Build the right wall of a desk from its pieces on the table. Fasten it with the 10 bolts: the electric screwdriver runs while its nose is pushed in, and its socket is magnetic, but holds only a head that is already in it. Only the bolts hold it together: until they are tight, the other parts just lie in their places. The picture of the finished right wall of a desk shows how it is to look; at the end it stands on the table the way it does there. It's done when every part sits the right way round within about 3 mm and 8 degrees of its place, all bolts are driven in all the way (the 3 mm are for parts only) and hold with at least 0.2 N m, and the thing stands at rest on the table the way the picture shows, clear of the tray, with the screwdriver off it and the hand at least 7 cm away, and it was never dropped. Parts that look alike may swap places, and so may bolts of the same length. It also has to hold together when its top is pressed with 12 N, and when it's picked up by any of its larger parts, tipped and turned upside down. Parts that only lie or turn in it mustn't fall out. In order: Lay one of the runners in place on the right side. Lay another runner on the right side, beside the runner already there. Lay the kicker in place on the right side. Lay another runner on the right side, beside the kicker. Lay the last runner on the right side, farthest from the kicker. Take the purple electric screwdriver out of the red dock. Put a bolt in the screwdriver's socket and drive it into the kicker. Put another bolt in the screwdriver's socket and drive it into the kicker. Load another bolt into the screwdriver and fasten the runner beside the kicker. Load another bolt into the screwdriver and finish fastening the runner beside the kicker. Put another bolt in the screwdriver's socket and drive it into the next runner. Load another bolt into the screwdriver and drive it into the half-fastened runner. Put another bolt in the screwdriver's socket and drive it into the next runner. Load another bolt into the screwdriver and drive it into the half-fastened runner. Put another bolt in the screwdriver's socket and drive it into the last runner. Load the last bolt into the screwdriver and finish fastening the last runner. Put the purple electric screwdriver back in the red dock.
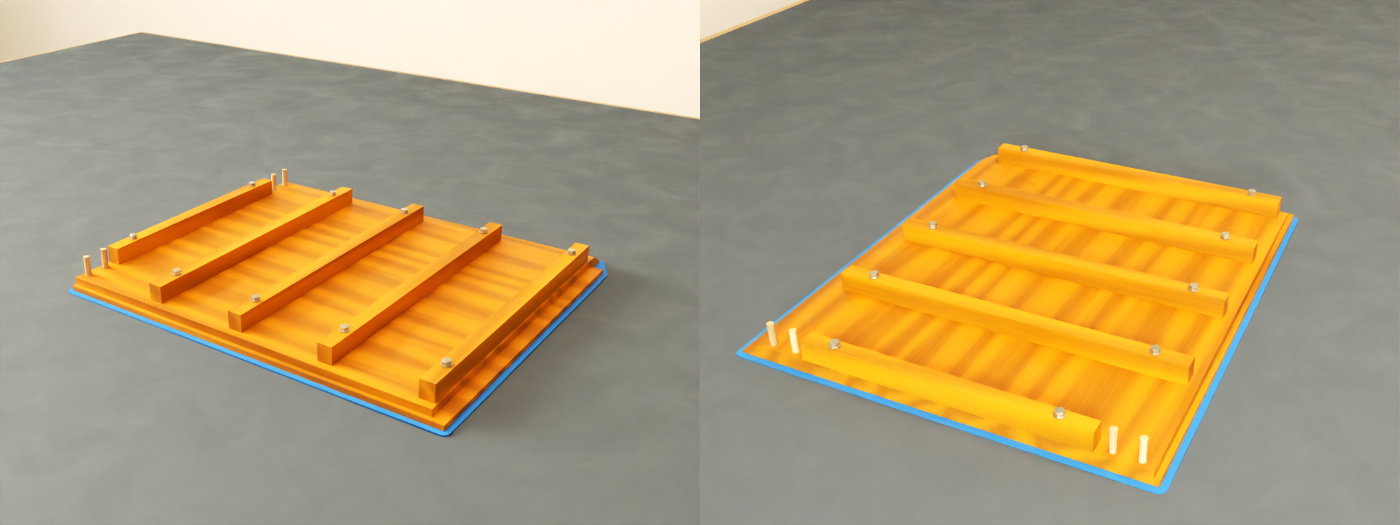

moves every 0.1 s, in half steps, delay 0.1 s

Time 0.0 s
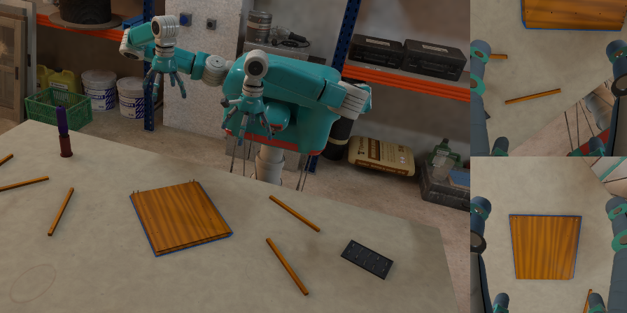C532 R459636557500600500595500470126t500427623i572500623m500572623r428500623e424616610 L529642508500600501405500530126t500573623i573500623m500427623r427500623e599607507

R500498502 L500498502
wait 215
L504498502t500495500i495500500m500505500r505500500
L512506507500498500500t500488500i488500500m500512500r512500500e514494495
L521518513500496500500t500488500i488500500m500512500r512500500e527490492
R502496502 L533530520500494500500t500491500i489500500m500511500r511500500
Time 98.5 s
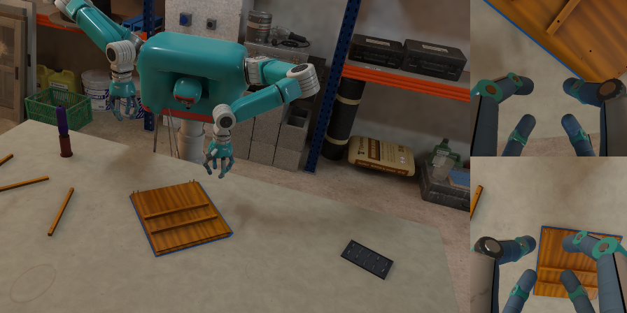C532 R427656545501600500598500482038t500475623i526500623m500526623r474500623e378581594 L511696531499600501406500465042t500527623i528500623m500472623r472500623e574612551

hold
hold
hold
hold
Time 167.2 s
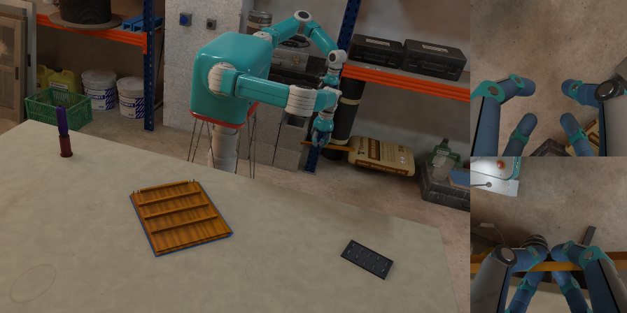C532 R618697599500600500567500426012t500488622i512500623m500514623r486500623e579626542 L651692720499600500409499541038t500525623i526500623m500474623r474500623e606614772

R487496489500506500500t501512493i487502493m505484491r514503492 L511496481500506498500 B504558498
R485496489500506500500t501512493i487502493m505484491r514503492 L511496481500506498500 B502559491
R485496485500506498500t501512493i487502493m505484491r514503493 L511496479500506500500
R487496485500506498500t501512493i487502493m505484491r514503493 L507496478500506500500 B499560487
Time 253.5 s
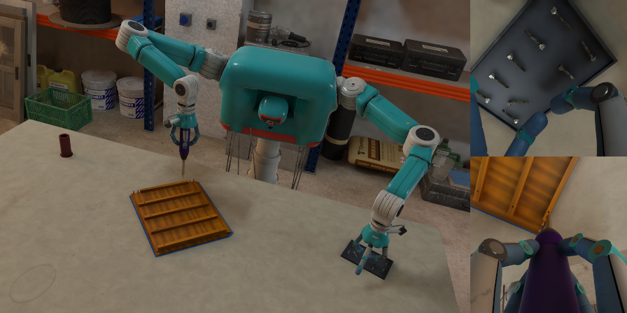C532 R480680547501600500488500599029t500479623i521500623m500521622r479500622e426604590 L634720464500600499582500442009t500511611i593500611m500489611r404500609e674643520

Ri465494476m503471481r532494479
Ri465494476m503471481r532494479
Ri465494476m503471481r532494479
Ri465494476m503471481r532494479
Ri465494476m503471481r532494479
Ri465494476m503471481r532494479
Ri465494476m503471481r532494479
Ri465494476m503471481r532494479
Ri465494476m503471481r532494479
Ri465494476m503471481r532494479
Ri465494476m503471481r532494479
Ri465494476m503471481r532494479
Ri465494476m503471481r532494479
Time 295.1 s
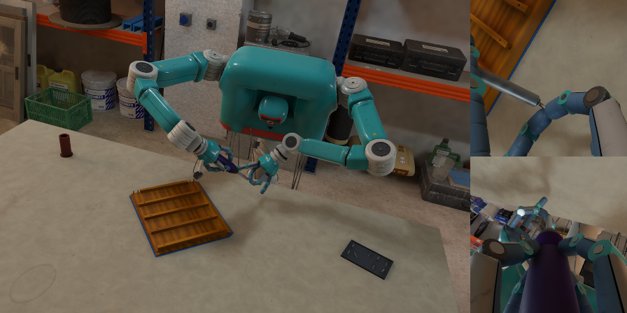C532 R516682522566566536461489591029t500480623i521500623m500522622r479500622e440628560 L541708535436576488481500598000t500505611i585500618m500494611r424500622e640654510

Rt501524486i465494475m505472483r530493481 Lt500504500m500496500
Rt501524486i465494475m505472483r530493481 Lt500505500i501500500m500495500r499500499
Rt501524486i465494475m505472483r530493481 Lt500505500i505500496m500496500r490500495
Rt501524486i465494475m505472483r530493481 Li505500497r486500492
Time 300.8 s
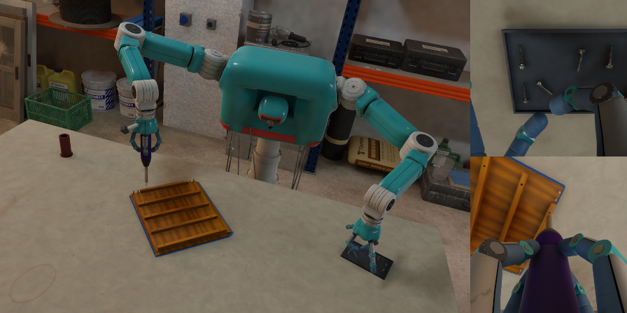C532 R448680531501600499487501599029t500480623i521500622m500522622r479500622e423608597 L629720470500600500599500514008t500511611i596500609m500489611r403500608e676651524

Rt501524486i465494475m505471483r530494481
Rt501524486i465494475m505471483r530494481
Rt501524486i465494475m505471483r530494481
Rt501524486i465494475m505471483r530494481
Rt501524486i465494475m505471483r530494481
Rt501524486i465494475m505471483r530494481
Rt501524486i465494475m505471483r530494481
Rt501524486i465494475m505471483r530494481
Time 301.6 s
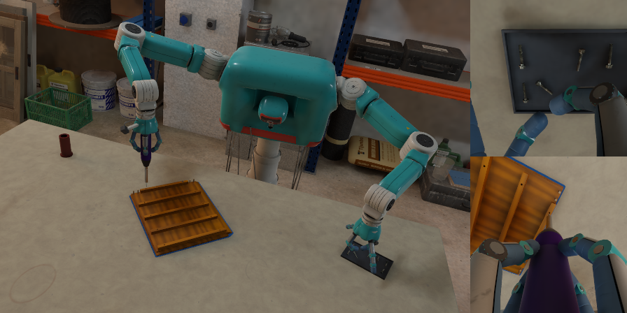C532 R448680531501600499487501599029t500480623i521500622m500522622r479500622e423608597 L630720470500600500599500514008t500511611i596500609m500489611r403500608e676651524

Rt501524486i465494475m505471483r530494481
Rt501524486i465494475m505471483r530494481
Rt501524486i465494475m505471483r530494481
Rt501524486i465494475m505471483r530494481
Rt501524486i465494475m505471483r530494481
Rt501524486i465494475m505471482r530494481
Rt501524486i465494475m505471482r530494481
Rt501524486i465494475m505471483r530494481
Rt501524486i465494475m505471483r530494481
Rt501524486i465494475m505471482r530494481
Rt501524486i465494475m505471482r530494481
R500496502t501524486i465494475m505471482r530494481 L500498502
R500500500t501524486i465494475m505471482r530494481 L500504502
R500504500t501524486i465494475m505471482r530494481 L502512502
R500504502t501524486i465494475m505471482r530494481 L502522504500498498500
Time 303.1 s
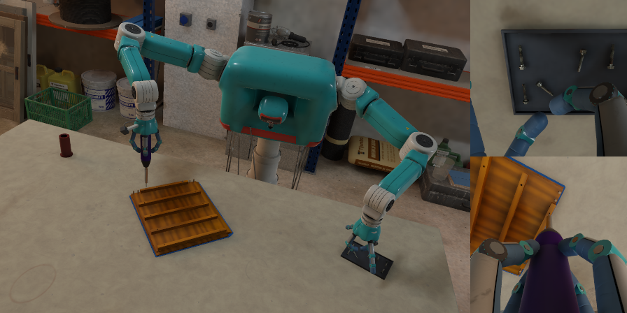C532 R448682531501600499487501599029t500480623i521500622m500522622r479500622e423608596 L629722470500600500599500514008t500511611i596500609m500489611r403500608e676652524

R500502502t501524486i465494475m505471482r530494481 L500526504
R500500502t501524486i465494475m505471482r530494481 L500522502
R502498500t501524486i465494475m505471482r530494481 L502514502
R502498500t501524486i465494475m505471482r530494481 L502510502
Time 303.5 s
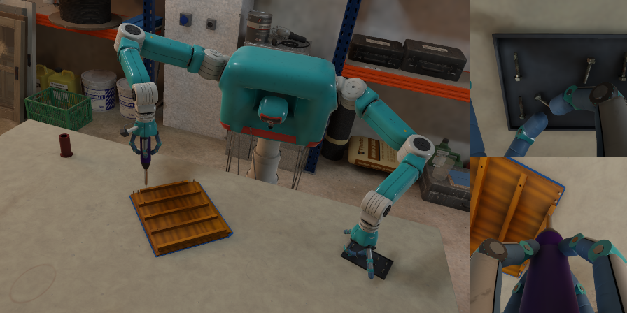C532 R448683531501600499488501599029t500480623i521500622m500522622r479500622e423609596 L630727471501600500599499515008t500511611i596500609m500489611r403500608e675655524

Rt501524486i465494475m505471482r530494481 L502506502
R500496502t501524486i465494475m505471482r530494481
R500496502t501524486i465494475m505471482r530494481 L500498502
R500498502t501524486i465494475m505471482r530494481
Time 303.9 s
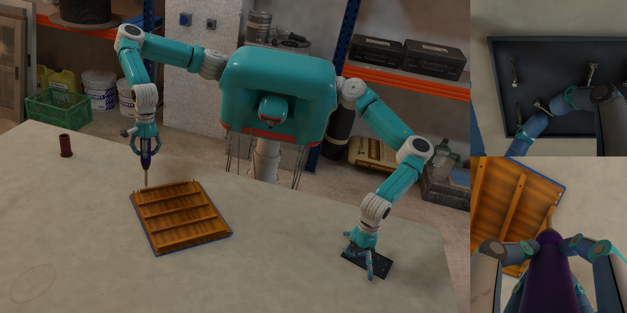C532 R448684531501600499487501599029t500480623i521500622m500522622r479500622e423609596 L630728471501600500599499515008t500511611i596500609m500489611r403500608e675655524

R502496502t501524486i465494475m505471482r530494481
Rt501524486i465494475m505471482r530494481
Rt501524486i465494475m505471482r530494481 Lm500499501
Rt501524486i465494475m505471482r530494481 Lt500501501
Rt501524486i465494475m505471482r530494481
Rt501524486i465494475m505471482r530494481
R500498502t501524486i465494475m505471482r530494481 L502500502m500499501
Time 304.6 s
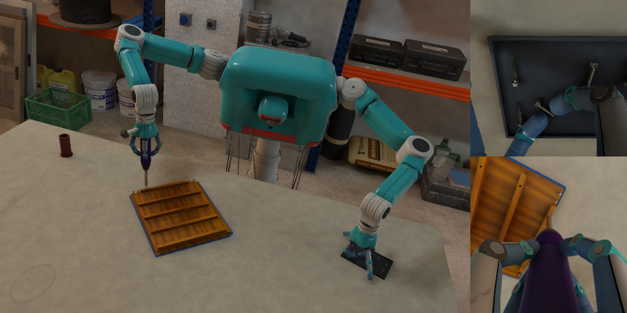C532 R448684531501600499487501599029t500480623i521500622m500522622r479500622e423609596 L630728471501600500599499515008t500511611i596500609m500489611r403500608e675655524

R500502502t501524486i465494475m505471482r530494481 Lt500500501m500500501
R500506502t501524486i465494475m505471482r530494481 L500502502t500496501m500504501
R502504500t501524486i465494475m505471482r530494481 Lt500495500
R502504500t501524486i465494475m505471482r530494481 Lt500495500m500505500
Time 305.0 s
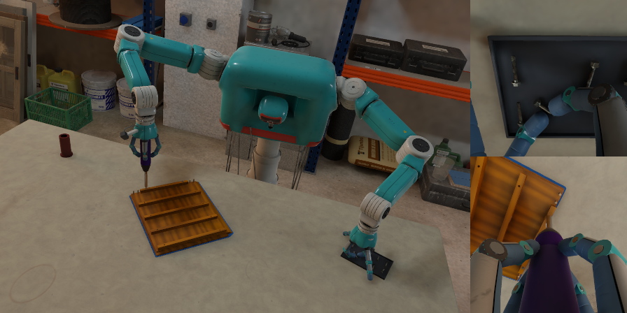C532 R448686531501600499487501599029t500480623i521500622m500522622r479500622e423610595 L629728471501600500599499515002t500507611i596500609m500492611r403500608e675655524

R500502502t501524486i465494475m505471482r530494481 Lt500495500m500505500
R500504504t501524486i465494475m505471482r530494481 Lt500500499m500501500r501500501
R500508502t501524486i465494475m505471482r530494481 Lt500499498i499500501m500504497r503500503
R500508502t501524487i465494476m505471483r530494481 Lt500498497i497500503m500505496r505500504
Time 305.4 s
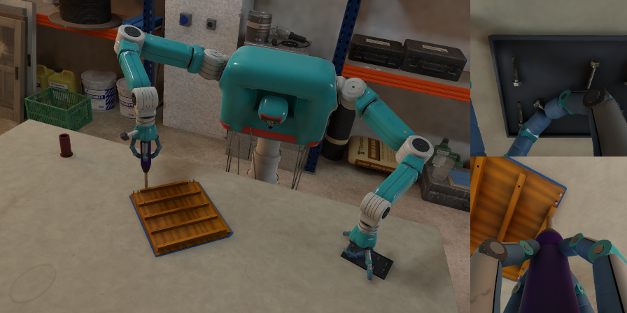C532 R448687531501600499487501599029t500480622i521500622m500522622r479500622e423610595 L629728471501600500599499515000t500506610i596500609m500494610r404500609e675655524

R500508502t501524486i466494476m505471482r530494481 Lt500497498i495500504r505500504
Rt501524486i466494476m505471482r530494481 Lt500497499i495500504m500504498r505500504
R500506504t501524486i466494476m505471482r530494481 Li496500503r505500504
Rt501524486i466494476m505471482r530494481 Li495500503r505500504
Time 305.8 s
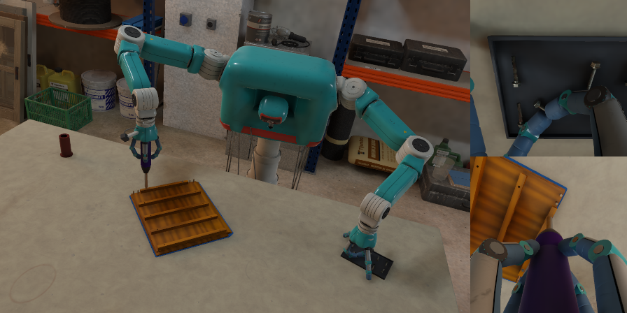C532 R448687531500600499487501599029t500480622i521500622m500522622r479500622e423610595 L629728471501600500599499515000t500505610i591500613m500494610r410500613e675656524

Rt501523487i466494477m505471483r530494481 Li495500503r505500503
Rt501523487i466494477m505471483r530494481 Li495500503r504500502
Rt501524486i466494476m505471482r530494481 Li495500503r503500502
Rt501524486i466494476m505471482r530494481 Lr505500503
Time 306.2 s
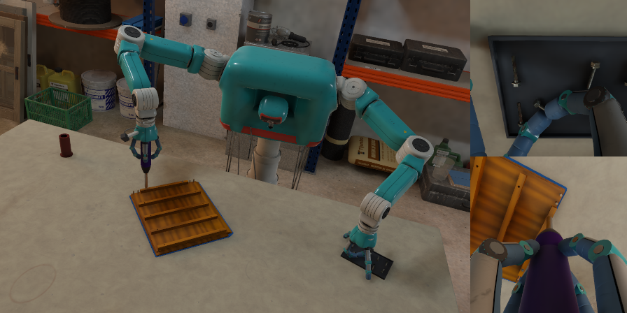C532 R448687531500600499487501599029t500480622i521500622m500522622r479500622e423610595 L629728471501600500599499515000t500505610i588500615m500494610r411500614e675655524

R500506502t501524486i466494476m505471482r530494481
Rt501523487i466494477m505471483r530494481 Lm500505497
Rt501524487i466494477m505471483r530494481
Rt501524486i466494476m505471482r530494481
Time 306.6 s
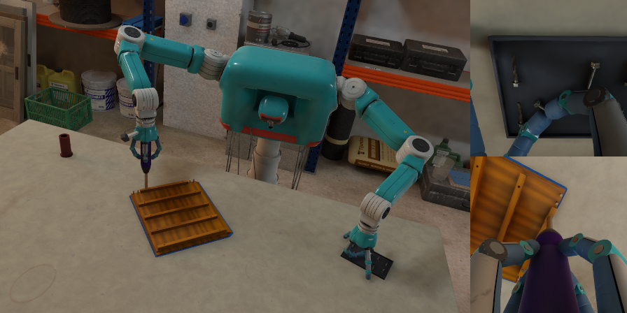C532 R448688531500600499487501599029t500480623i521500622m500522622r479500622e423610595 L629728471501600500599499515000t500505610i588500615m500494610r412500615e675655524

R498506502t501524486i466494476m505471482r530494481
Rt501524486i466494476m505471482r530494481
R500506502t501524486i466495476m505471482r530494481
Rt501524486i466495476m505471482r530494481
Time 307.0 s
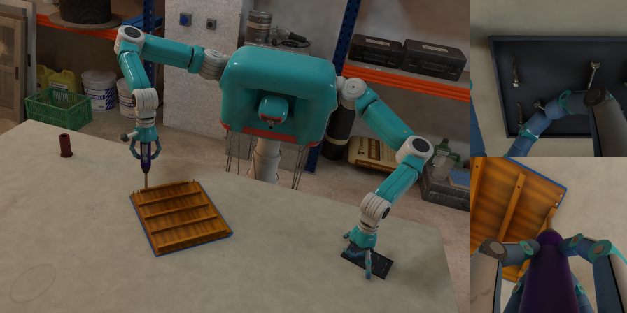C532 R448688531501600499487501599029t500480622i521500622m500522622r479500622e423610595 L629728471501600500599499515000t500505610i588500615m500494610r412500615e675655524

R500506502t501524486i466495476m505471482r530494481
Rt501524486i466495477m505471482r530494481
R500506502t501524486i466495477m505471482r530494481
Rt501524486i466495476m505471482r530494481
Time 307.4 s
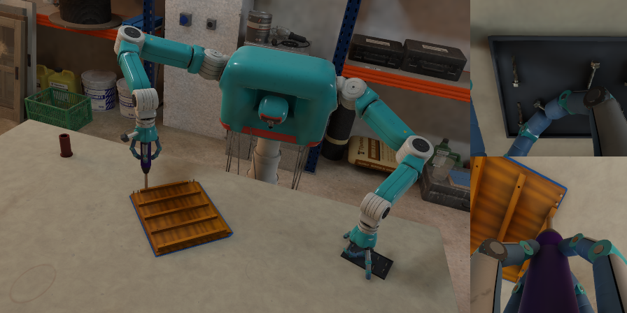C532 R448688531501600499487501599029t500480622i521500622m500522622r479500622e423610595 L629728471501600500599499515000t500505610i588500615m500494610r412500615e675655524

R500508502t501524486i466495476m505471482r530494481
Rt501524486i466495477m505471483r530494481
Rt501524486i466495477m505471482r530494481
Rt501524486i466495477m505471482r530494481
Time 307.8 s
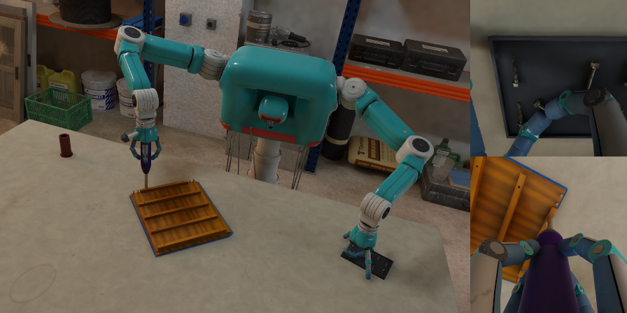C532 R448688530500600499487501599029t500480622i521500622m500522622r479500622e423610595 L629728471501600500599499515000t500505610i588500615m500494610r412500615e675655524

Rt501524486i466495477m505471482r530494481
Rt501524486i466495477m505471482r530494481
Rt501524486i466495477m505471482r530494481
Rt501524486i466495477m505471482r530494481
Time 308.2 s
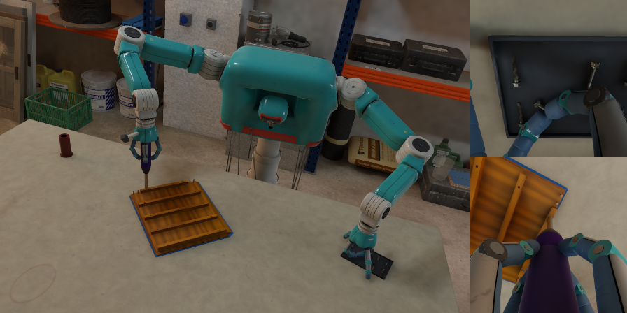C532 R448688530500600499487501599029t500480622i521500622m500522622r479500622e423610595 L629728471501600500599499515000t500505610i588500615m500494610r412500615e675655524

Rt501524486i466495477m505471482r530494481
Rt501524486i466495477m505471482r530494481
Rt501524486i466495477m505471482r530494481
Rt501524486i466495477m505471482r530494481
